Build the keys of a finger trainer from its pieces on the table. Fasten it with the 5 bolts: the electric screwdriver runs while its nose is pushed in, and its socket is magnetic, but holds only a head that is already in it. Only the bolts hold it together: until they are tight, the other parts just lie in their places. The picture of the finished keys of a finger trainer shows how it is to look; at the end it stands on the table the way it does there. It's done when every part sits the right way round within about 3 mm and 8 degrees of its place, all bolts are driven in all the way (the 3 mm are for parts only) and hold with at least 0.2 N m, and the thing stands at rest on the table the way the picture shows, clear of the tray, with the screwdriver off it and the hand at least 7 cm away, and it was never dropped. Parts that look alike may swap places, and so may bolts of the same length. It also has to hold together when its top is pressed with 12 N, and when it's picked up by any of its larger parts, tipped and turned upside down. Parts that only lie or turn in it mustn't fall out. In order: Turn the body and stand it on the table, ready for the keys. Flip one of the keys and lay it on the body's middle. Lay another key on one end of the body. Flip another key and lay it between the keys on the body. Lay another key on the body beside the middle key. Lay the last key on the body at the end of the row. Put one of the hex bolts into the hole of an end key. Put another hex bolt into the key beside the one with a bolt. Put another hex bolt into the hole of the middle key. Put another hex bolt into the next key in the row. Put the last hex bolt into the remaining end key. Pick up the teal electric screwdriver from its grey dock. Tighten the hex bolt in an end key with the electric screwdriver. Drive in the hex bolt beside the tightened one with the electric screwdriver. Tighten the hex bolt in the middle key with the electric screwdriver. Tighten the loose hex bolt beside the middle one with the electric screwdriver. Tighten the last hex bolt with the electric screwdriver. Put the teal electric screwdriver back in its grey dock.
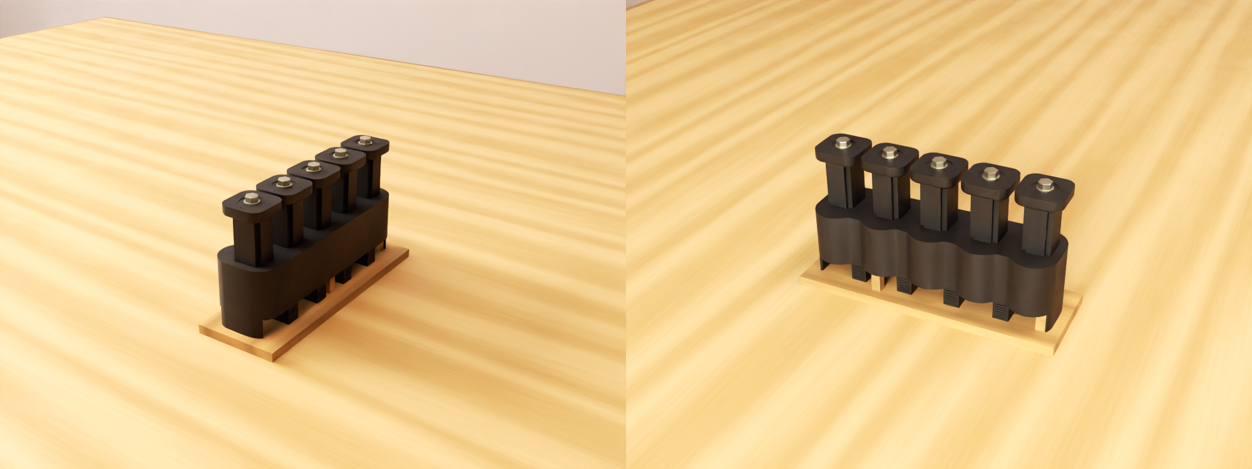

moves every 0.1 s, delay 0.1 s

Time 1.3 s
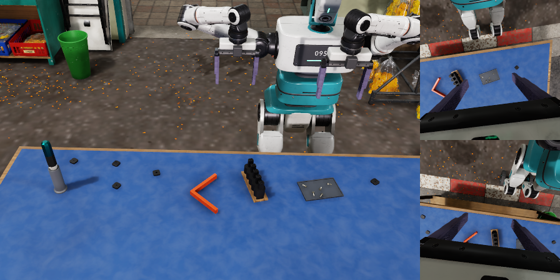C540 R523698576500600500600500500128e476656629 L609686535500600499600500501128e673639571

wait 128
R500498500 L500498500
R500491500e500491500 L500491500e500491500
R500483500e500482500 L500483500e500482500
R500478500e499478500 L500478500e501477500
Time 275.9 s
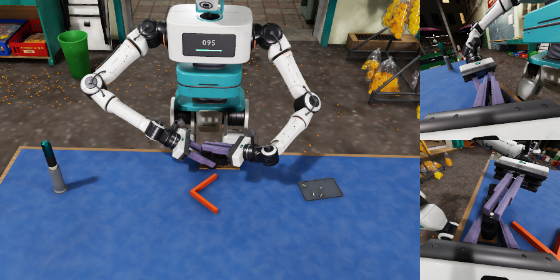C540 R504766538584555501501500400041e386703572 L493747539411519540541500591008e595720573

L500502504
L501502504
L502503503
hold
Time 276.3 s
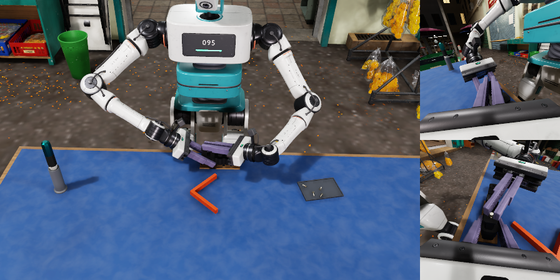C540 R504766538584555500501499400041e386703572 L493747539410519540541501591008e596720574

L503502502
L503503501
L504503500
L503503499
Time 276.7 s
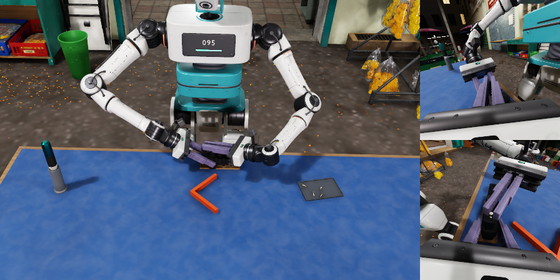C540 R504766538584555501501500400041e386703572 L494747540410519540541501591008e596720574

L503503498
L503503497500500498500
L502503497500499498500
L501503497
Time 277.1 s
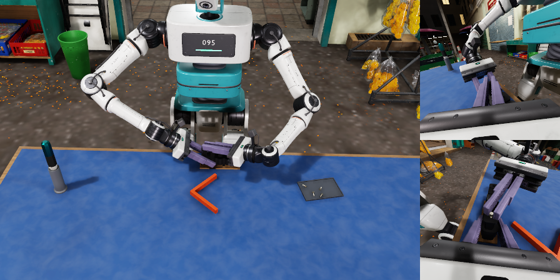C540 R504766538584555501501500400041e386703572 L494747539411518541542500591008e595720573

L500503498
L500502498499499499500
hold
hold
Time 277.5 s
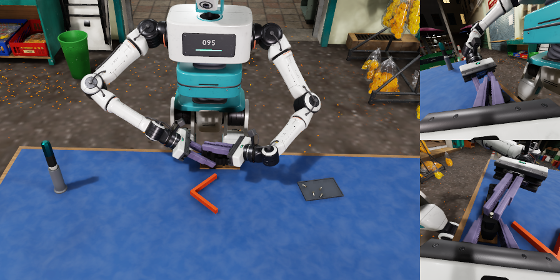C540 R504766538584555501501500400041e386703572 L494747539410519540541500591008e595720573

L499502497
hold
L498502497
L497502497
L496502498
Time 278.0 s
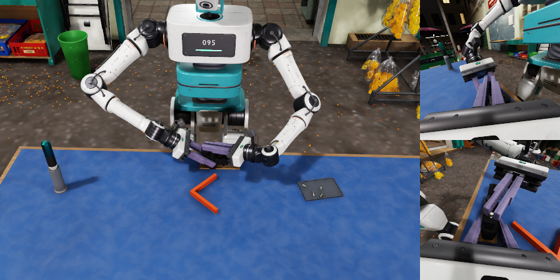C540 R504766538584555501501500400041e386703572 L493747539411519541541499591008e595720573

L496502498
L496502499
hold
hold
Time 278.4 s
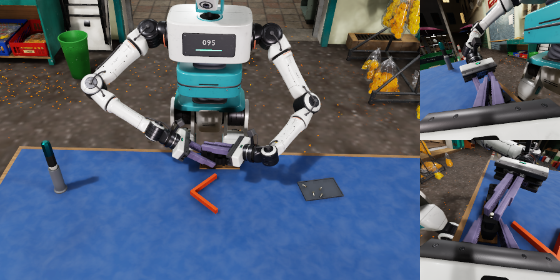C540 R504766538584554501501500400041e386704572 L493747539411519541541499591008e595720573

L497501499
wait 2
L498500500500500500500
L499499500500501500500
L500498501
L500499501499501500500
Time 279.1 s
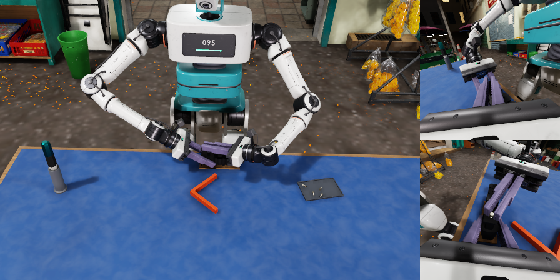C540 R504766538584555501501500400041e386703572 L493747539411520541542499591008e595720573

L501501501
L501502500500501500500
L500502500
L500503500500500500500
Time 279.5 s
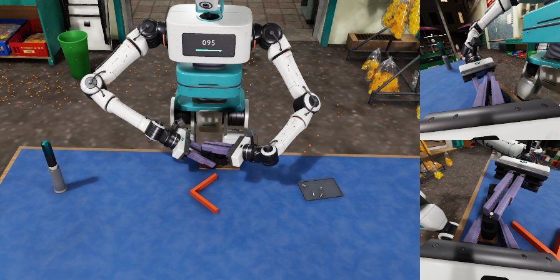C540 R504766538584555501501500400041e386703572 L493747539411520542543500590008e594720572

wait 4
L500502500
hold
L500503500
L500503500500499499500
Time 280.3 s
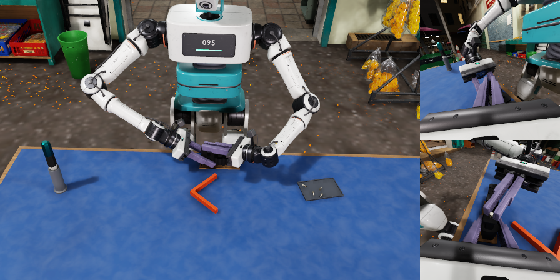C540 R504766538584555501501500400041e386703572 L493747539411519542543500590008e594720572

hold
hold
L499502501
L499502502
hold
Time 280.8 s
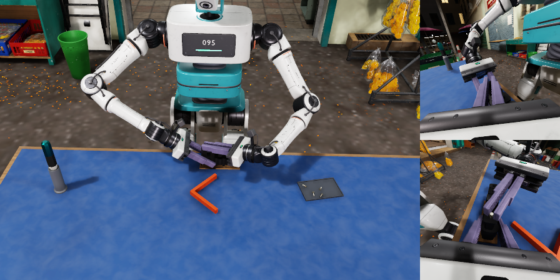C540 R504766538584555501501500400041e386703572 L493747539411519541542500591008e595720573

L500503503
L499503504
L499502505
L500503506
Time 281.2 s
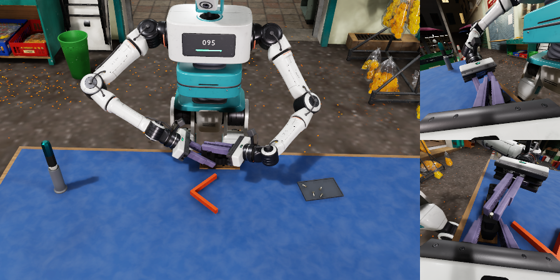C540 R504766538584555501501499400041e386703572 L493747539411520541542500591008e595720573

L501503506
hold
L501502504
L501502502500500500500
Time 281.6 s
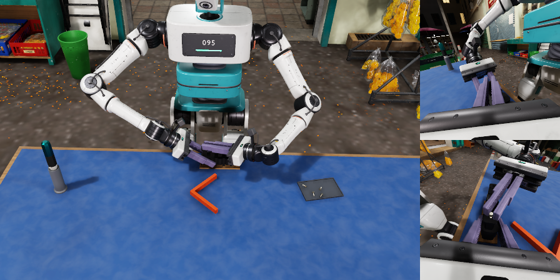C540 R504766538584555500501498400041e386703572 L493747540410519540541500591008e596720574

L500500501500499500500
L500499500501498499500
L500499501501498499500
L500501501500498500500
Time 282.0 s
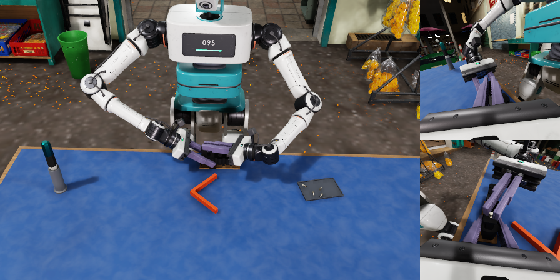C540 R504766538584555501501500400041e386703572 L493747540410520538539500592008e597720575

L500502500500498500500
L500503499500498500500
L500503499500498500500
hold
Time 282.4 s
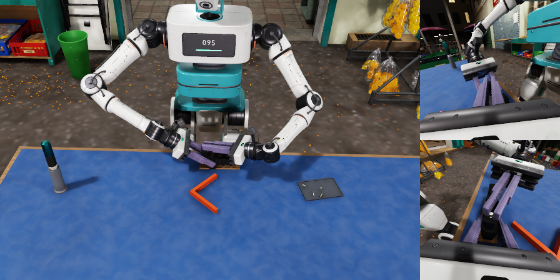C540 R504766538584555501501500400041e386703572 L493747539408519535536500593008e598720576

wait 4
L501503500
L502503500
L503503499
hold
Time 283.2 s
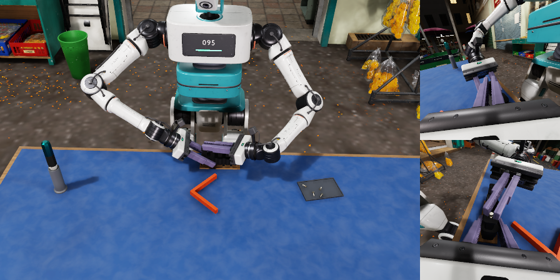C540 R504766538584555501501500400041e386703572 L493747539408519534535500594008e598721577

L503503498
hold
L503503497
L503503496
L503503495
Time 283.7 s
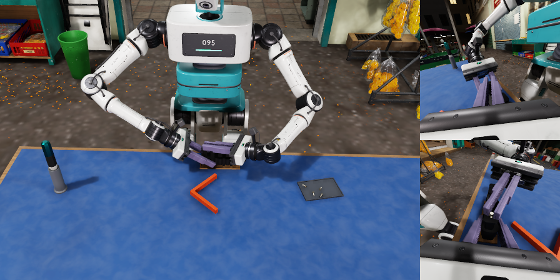C540 R504766538584555501501500400041e386703572 L494747539408519535535500594008e598721577

L502503496
hold
L502503496
L502503496499500499500
L501503496499501499500
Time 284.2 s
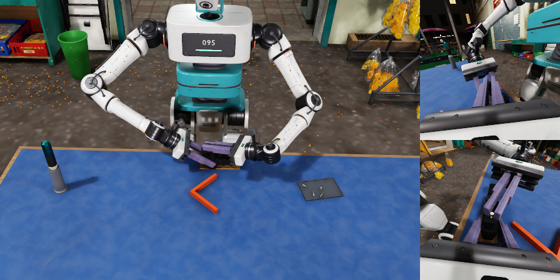C540 R504766538584555501501500400041e386703572 L494747539408518535536500593008e597721576

L501503496499499499500
L501503496499496499500
L501503495499495499500
hold
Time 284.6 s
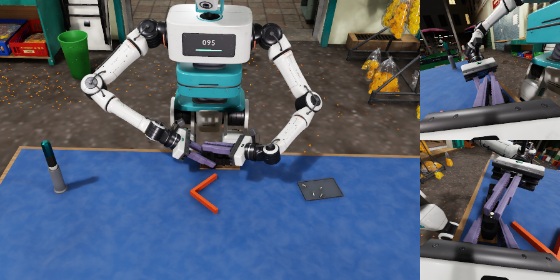C540 R504766538584555501501500400041e386703572 L494747539408518535536500593008e597721576

L500502496499500498500
L500502496499502498500
L500503497499502499500
L501503498499501500500
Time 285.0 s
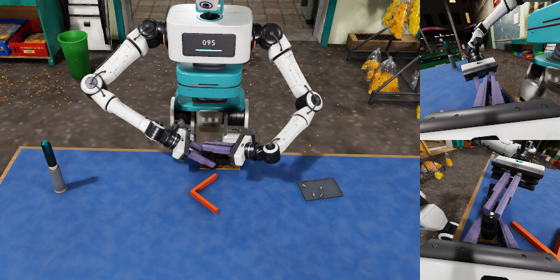C540 R504766538584555501501500400041e386703572 L493747539409519536537499593008e597720575

L501502500499501500500
L501502500499502499500
L501502501
L501503501500501499500
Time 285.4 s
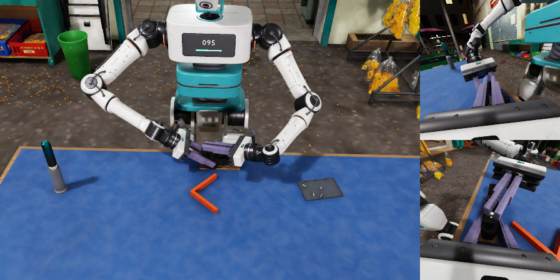C540 R504766538584555501501500400041e386703572 L494747539410519539539500592008e596720574

hold
L501503501
hold
L502502501500499499500
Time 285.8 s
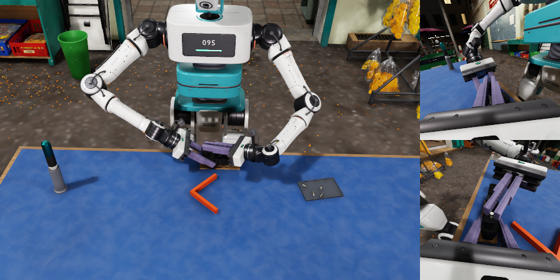C540 R504766538584555501501500400041e386703572 L494747539410519539540500592008e596720574

L501503500500497499500
L501503499500497499500
L501503500500500499500
L502503501500503499500
